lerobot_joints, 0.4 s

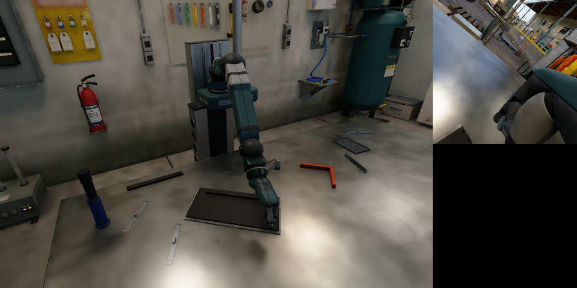R joints 17 71 64 -9 0, 814 -212 60, 29 -9 -95, 91 -27 30, 0, tips 21 44 80, 17 48 125, 6 44 74. Torso joints 645. Base. Camera 1212 -543 600, -81 35 -47, 42 91 -5
{"j1.pos": 16.8, "j2.pos": 70.8, "j3.pos": 63.7, "j4.pos": -9.1, "j5.pos": -0.1, "grip.pos": 0, "thumb_x.pos": 21.0, "thumb_y.pos": 44.2, "thumb_z.pos": 80.3, "index_x.pos": 17.4, "index_y.pos": 48.3, "index_z.pos": 124.7, "middle_x.pos": 6.3, "middle_y.pos": 43.6, "middle_z.pos": 74.2, "t1.pos": 645.4, "forward.pos": 0.0, "left.pos": 0.0, "turn_left.pos": 0.0}

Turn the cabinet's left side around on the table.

{"j1.pos": 16.7, "j2.pos": 75.7, "j3.pos": 60.2, "j4.pos": -11.1, "j5.pos": -0.2, "grip.pos": 0, "thumb_x.pos": 20.7, "thumb_y.pos": 44.0, "thumb_z.pos": 80.7, "index_x.pos": 17.4, "index_y.pos": 48.2, "index_z.pos": 124.8, "middle_x.pos": 6.3, "middle_y.pos": 43.7, "middle_z.pos": 73.5, "t1.pos": 645.4, "forward.pos": 0.0, "left.pos": 0.0, "turn_left.pos": 0.0}
